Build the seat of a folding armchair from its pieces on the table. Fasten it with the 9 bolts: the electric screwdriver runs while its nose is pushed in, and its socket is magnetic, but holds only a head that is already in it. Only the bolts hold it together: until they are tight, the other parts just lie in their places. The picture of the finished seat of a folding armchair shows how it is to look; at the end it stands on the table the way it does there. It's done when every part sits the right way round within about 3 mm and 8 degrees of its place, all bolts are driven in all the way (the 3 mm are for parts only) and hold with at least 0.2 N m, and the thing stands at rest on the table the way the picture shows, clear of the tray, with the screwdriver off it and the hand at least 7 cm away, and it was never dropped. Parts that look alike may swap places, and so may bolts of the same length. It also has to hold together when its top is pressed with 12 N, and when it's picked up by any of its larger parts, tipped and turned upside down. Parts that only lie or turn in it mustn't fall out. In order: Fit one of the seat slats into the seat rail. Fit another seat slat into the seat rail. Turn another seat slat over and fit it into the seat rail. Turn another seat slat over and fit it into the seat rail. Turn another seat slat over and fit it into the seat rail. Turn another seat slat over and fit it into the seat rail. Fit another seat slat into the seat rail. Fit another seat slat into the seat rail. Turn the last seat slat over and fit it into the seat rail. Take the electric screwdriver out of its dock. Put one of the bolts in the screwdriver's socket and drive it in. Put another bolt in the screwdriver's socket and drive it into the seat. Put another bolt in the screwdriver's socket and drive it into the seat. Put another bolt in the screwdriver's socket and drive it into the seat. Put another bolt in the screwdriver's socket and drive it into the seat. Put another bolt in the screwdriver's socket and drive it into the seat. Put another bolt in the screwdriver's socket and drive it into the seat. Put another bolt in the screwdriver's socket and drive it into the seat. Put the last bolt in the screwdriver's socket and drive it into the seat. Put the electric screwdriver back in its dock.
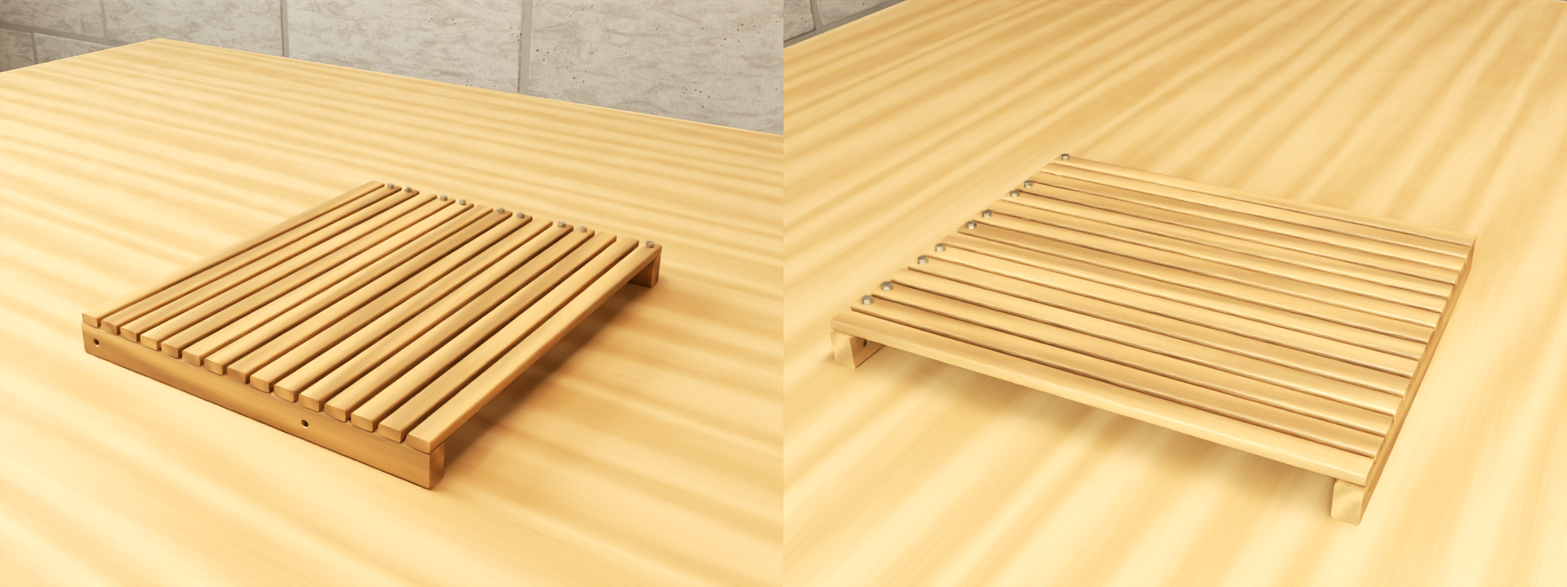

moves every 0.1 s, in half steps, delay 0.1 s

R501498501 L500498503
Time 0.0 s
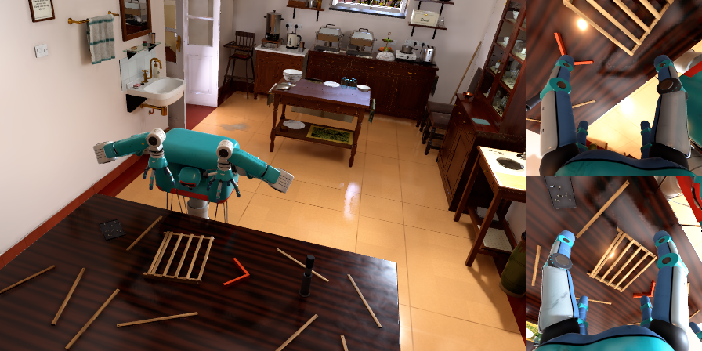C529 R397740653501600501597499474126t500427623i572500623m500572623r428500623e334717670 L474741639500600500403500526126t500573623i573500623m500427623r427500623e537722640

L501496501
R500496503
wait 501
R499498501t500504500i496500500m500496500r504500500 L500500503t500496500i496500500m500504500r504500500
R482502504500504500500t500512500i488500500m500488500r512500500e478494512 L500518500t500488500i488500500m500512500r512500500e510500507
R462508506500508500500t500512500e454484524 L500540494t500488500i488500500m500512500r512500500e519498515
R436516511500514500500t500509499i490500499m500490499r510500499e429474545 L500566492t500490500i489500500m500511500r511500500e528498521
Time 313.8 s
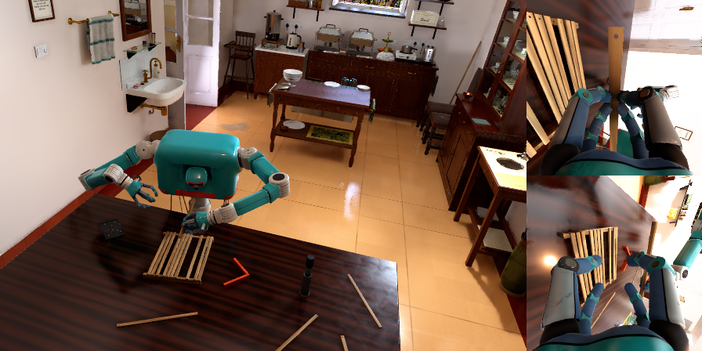C529 R386770653577563496541445427050t500469623i532500623m500532623r468500623e299773699 L435771609413549506461438432008t500511619i510500619m500490619r490500619e537733650

R455522499504500551500e492442471 L515534486494500450500i489502493m497514491r516502489
R453524497501500551500 L516534488494500450500i489502493m497514491r516502489e442438491
R453524497503500550500 L517540489497500450500i489502493m497514491r516502489
R455518499503500550500 L515530486496500452500i489502494m497514491r516502489
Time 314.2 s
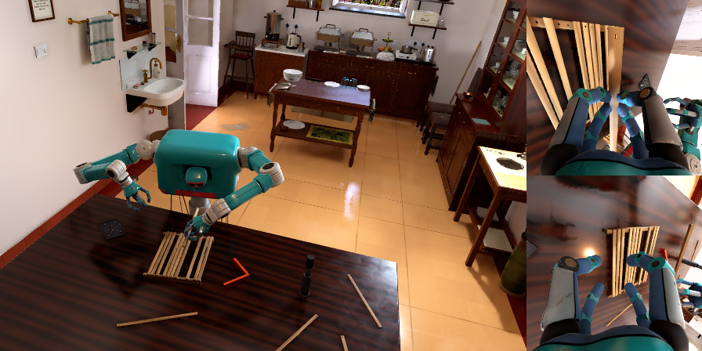C529 R375777653548588498558466426050t500469623i532500623m500532623r468500623e296761693 L439781605437577504441455433008t500511619i510500619m500490619r490500619e527719648

R456520500503500550500 L514536489496500449500i489502494m497514491r516502489
R458520499503500550500e511460468 L514536489496500449500i489502494m497514491r516502489
R462518498503500544500e508454473 L514536489497502450500i489502494m497514492r516502490
R473512498502500531500e505456482 L516534491496502452500i489502494m497514492r516502490
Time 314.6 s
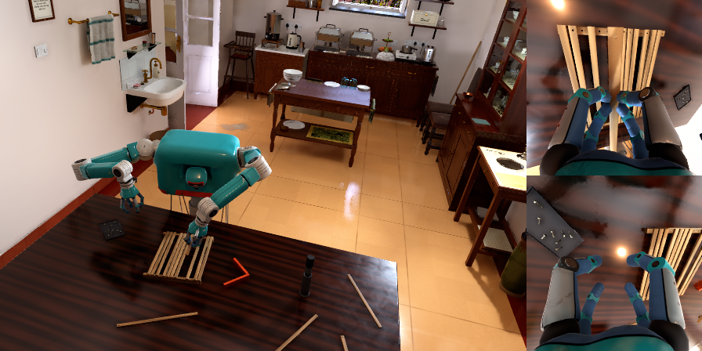C529 R365782652513599500566491425050t500469623i532500623m500532623r468500623e298752687 L443790602469595502428478434008t500511619i510500619m500490619r490500619e511711646

R484506501499500520500 L514528492494500459500i489502494m497514492r516502490
R494502503500500508500e502486496 L509520495497500470500i489502494m497514491r516502490
L504510496499500482500i489502494m497515491r516502490
L500502500500500492500i489502494m497515491r516502490
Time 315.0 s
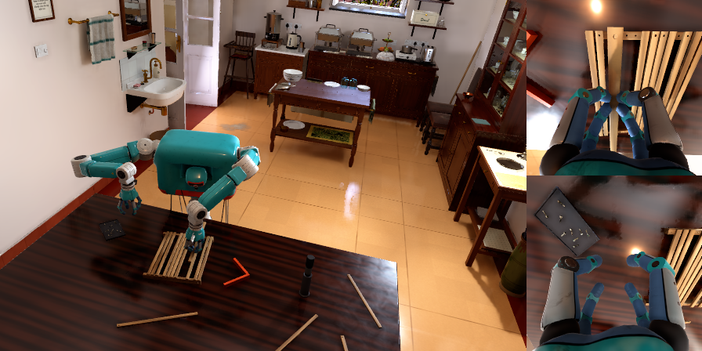C529 R362784652501600500566500425050t500469623i532500623m500532623r468500623e299746684 L446796600496600500424497435008t500511619i511500619m500489619r490500619e496711646

Li489502494m497515491r516502490
Li489502494m497515491r516502490
L501496501i489502494m497515491r516502490
Lt499492496i489502494m497515491r516502490
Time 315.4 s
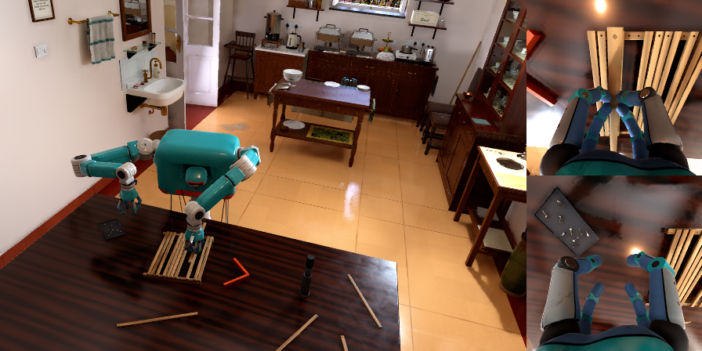C529 R362784652501600500566500425050t500469623i532500623m500532623r468500623e299745684 L446797600498600500424499435008t500511619i511500619m500490619r490500619e494712645

Lt499492496i489502494m497515491r516502490
R499496501 Li489502494m497515491r516502490
Lt499492495i489502493m497515490r516502489
Lt499492495i489502493m497515490r516502489
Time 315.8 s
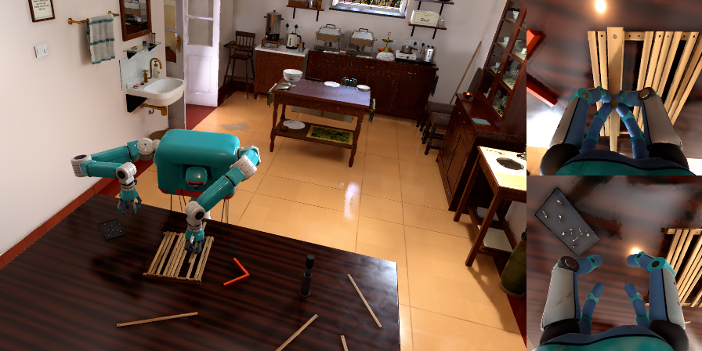C529 R362784652501600500566500425050t500469623i532500623m500532623r468500623e298745684 L446797600498600500424499435008t500511619i511500619m500490619r490500619e494712645

Lt499492495i489503493m497515490r516502489
Lt499492495i489503494m497515491r516502490
Lt499492495i489503494m497515491r516502490
Lt499492495i489503494m497515490r516502489
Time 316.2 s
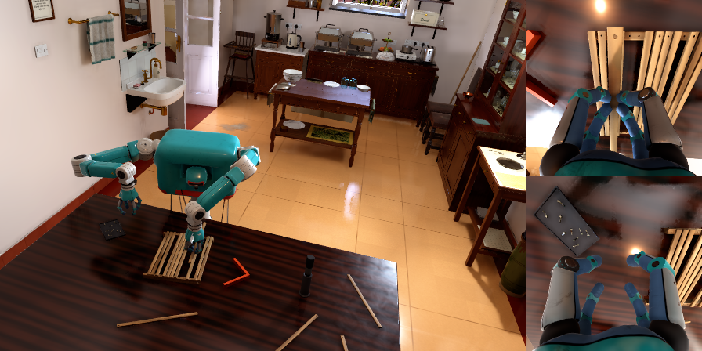C529 R362784652501600500566500425050t500469623i532500623m500532623r468500623e298745685 L446797600498600500424499435008t500511619i510500619m500490619r490500619e494712645

Lt499492495i489503494m497515490r516502489
Lt499492495i489503493m497515490r516502489
Li489503494m497515491r516502490
Li489503494m497515491r516502490
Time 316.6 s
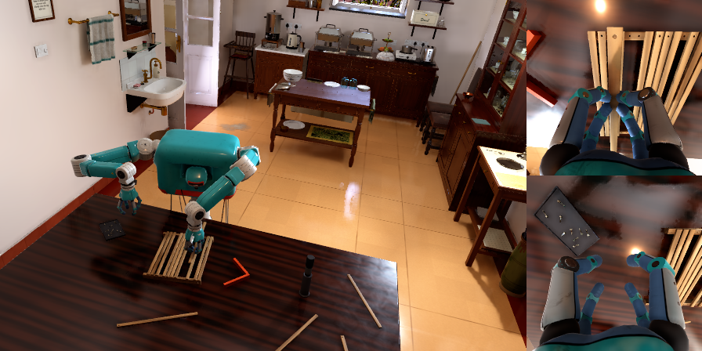C529 R362784652501600500566500425050t500469623i532500623m500532623r468500623e298745685 L446797600498600500424499435008t500511619i511500619m500490619r490500619e494712645

Lt499492495i489503494m497515490r516502489
Lt499492495i489503493m497515490r516502489
Lt499492495i489503493m497515490r516502489
Li489503494m497515491r516502490
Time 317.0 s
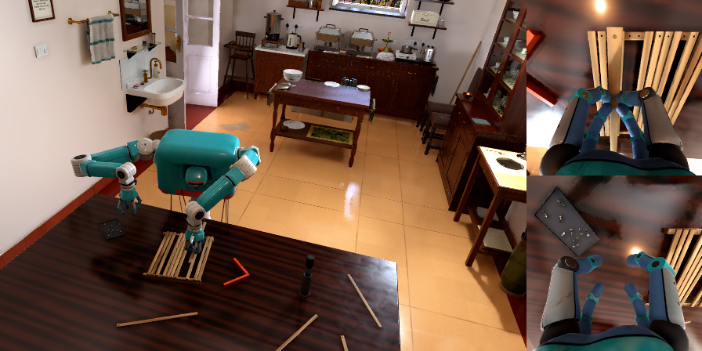C529 R362784652501600500566500425050t500469623i532500623m500532623r468500623e298745685 L446797600498600500424499435008t500511619i511500619m500490619r490500619e494712645

Lt499492495i489503494m497515490r516502489
Lt499492495i489503494m497515490r516503489
Lt499492495i489503494m497515490r516503490
Lt499492495i489503494m497515490r516503490
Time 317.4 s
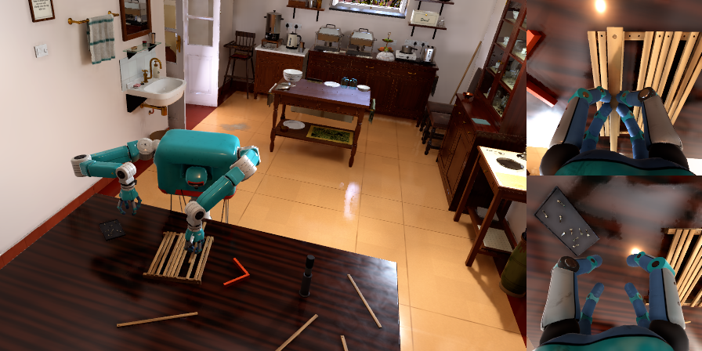C529 R362784652501600500566500425050t500469623i532500623m500532623r468500623e298745685 L446797600498600500424499435008t500511619i511500619m500490619r490500619e494712645

Lt499492495i489503494m497515490r516503490
Lt499492495i489503494m497515490r516503489
Lt499492495i489503494m497515490r516503489
Lt499492495i489503494m497515490r516503489
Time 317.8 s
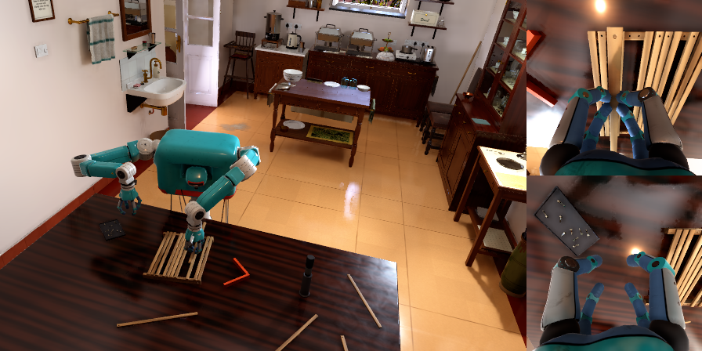C529 R362784652501600500566500425050t500469623i532500623m500532623r468500623e298745685 L446797600498600500424499435008t500511619i511500619m500490619r490500619e494712645

Lt499492495i489503494m497515490r516503490
Lt499492495i489503494m497515490r516503490
Lt499492495i489503494m497515490r516503490
Li489503494m497515490r516503490
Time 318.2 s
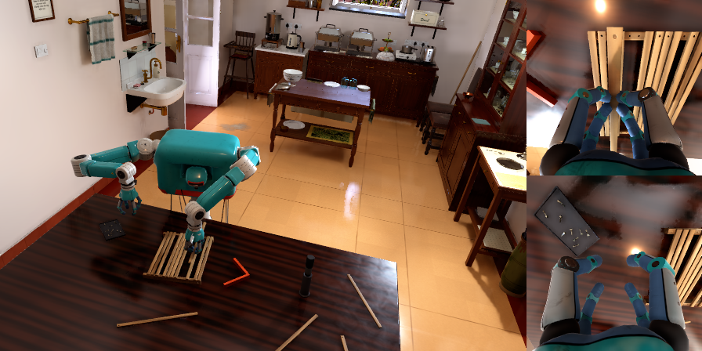C529 R362784652501600500566500425050t500469623i532500623m500532623r468500623e298745685 L446797600498600500424499435008t500511619i511500619m500490619r490500619e494712645

Li489503494m497515490r516503490
Li489503494m497515490r516503490
Lt499492495i489503494m497515490r516503489
Lt499492495i489503494m497515490r516503489
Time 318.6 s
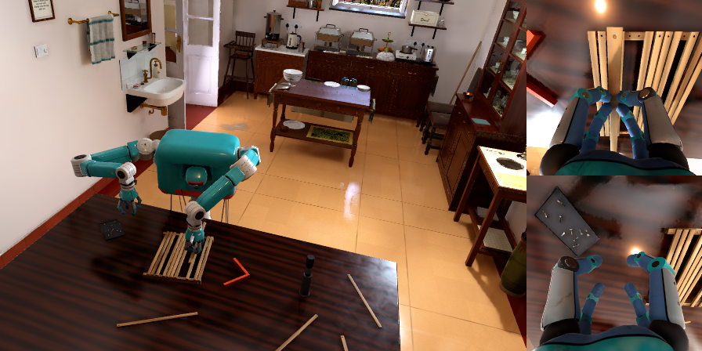C529 R362784652501600500566500425050t500469623i532500623m500532623r468500623e298745685 L446797600498600500424499435008t500511619i511500619m500490619r490500619e494712645

Li489503494m497515490r516503490
Li489503494m497515490r516503490
Li489503494m497515490r516503490
Li489503494m497515490r516503490
Li489503494m497515490r516503490
Li489503494m497515490r516503490
Li489503494m497515490r516503490
Li489503494m497515490r516503490
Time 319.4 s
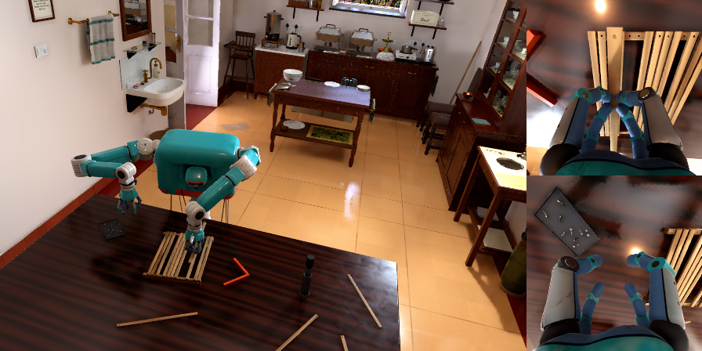C529 R362784652501600500566500425050t500469623i532500623m500532623r468500623e298745685 L446797600498600500424499435008t500511619i511500619m500490619r490500619e494712645

Li489503494m496515490r517503490
Li489503494m496515490r517503490
Lt499492495i489503494m496515489r517503489
Lt499492496i489503494m496515490r517503489
Lt499492495i489503494m496515490r517503489
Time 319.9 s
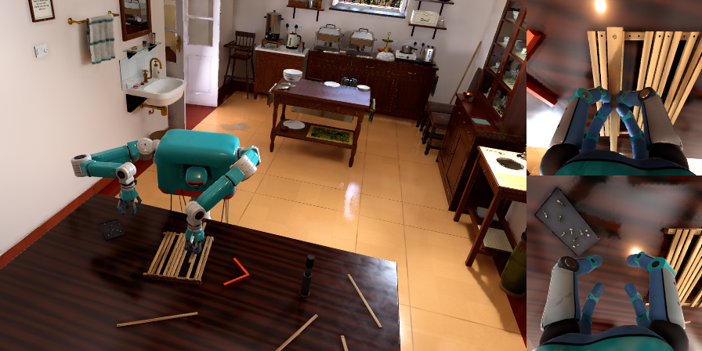C529 R362784652501600500566500425050t500469623i532500623m500532623r468500623e298745685 L446797600498600500424499435008t500511619i511500619m500490619r490500619e494712645

L501504501499500499500t499496498i495503497m496511493r511503493
L503522500496500498500t499499499i499503500m496507496r507503496
L503542500496500498500t499500500i501503501m497504498r505503497
L506554500494500500500t499501501i503503502m497502499r504503498
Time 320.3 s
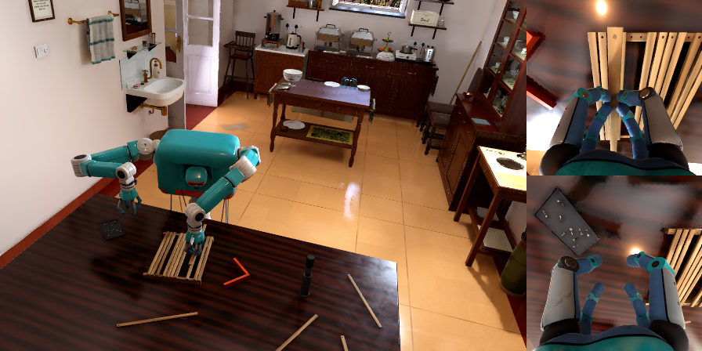C529 R362784652501600500566500425050t500469623i532500623m500532623r468500623e298745685 L447800600499600499424498435010t500512620i512500620m500489619r489500620e494713645

L504554499494498500500t499500500i503503501m497501499r502503498
L501542501i502502500m498500500r502503499
L500530500497500500500t500501500i501502500m498500500r502503499
L500524500i500502500m498500500r502503499
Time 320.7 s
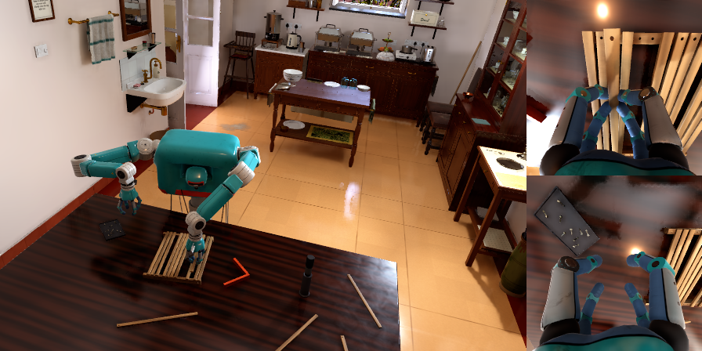C529 R362784652501600500566500425050t500469623i532500623m500532623r468500623e298745685 L447812600499600496425497434012t500512620i515500621m500487620r488500620e493719644

L500518503i499502500m498500500r502503499
Lt500502501i497500499m500501500r500500501
Li498500499r499500501
Lt500500501i497500499m500502500r501500500
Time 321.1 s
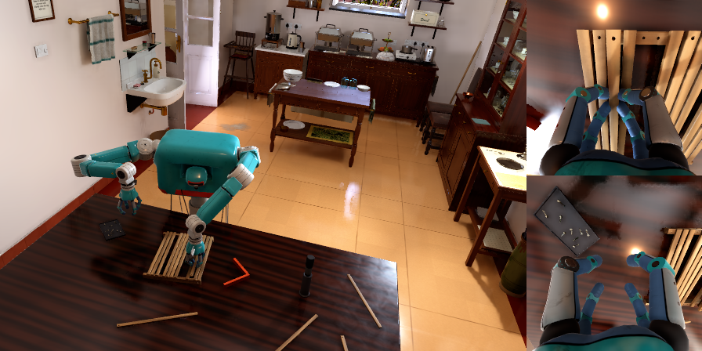C529 R362784652501600500566500425050t500469623i532500623m500532623r468500623e298745685 L447815600499600495424496435015t500514621i515500621m500487620r487500621e492722643

hold
hold
Lt500498499i497500499m500502499r503500499
hold
Lm500503499
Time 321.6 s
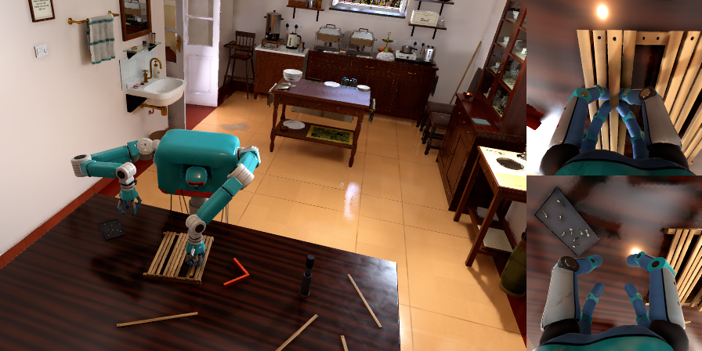C529 R362784652501600500566500425050t500469623i532500623m500532623r468500623e298745685 L447815600499600495424496435014t500514621i514500621m500487621r487500621e492722643

Lt500499500
hold
hold
Lm500502499
hold
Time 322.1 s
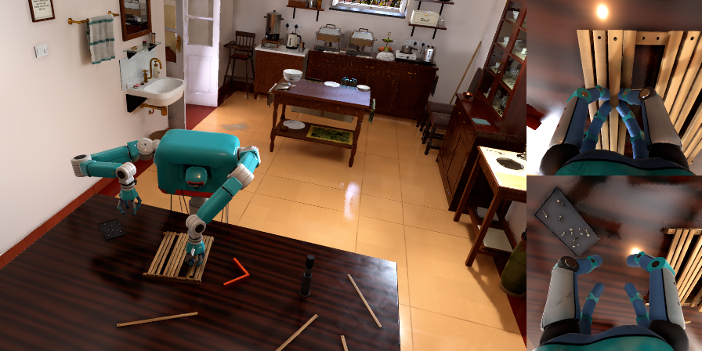C529 R362784652501600500566500425050t500469623i532500623m500532623r468500623e298745685 L447815600499600495424496435013t500514622i514500621m500487621r487500621e492722643

hold
Li498500499
hold
hold
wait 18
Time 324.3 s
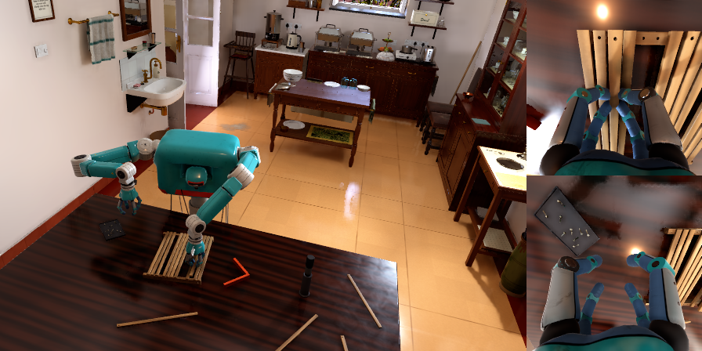C529 R362784652501600500566500425050t500469623i532500623m500532623r468500623e298745685 L447815600499600495424496435013t500514622i514500621m500487621r487500621e492722643

hold
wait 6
L500498500m499502499
L500498497t500498499m499502499
L500498497m499502499
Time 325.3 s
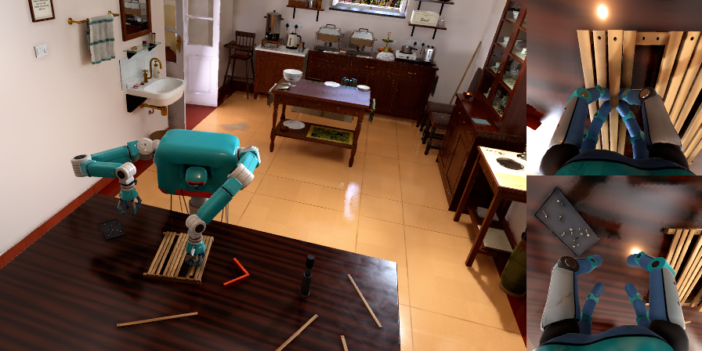C529 R362784652501600500566500425050t500469623i532500623m500532623r468500623e298745685 L447815599499600495425496435013t500514622i514500621m500487621r487500621e492722643

Lm499502499
L501496501m499502499
L501496504m499502499
L501496504m499502499
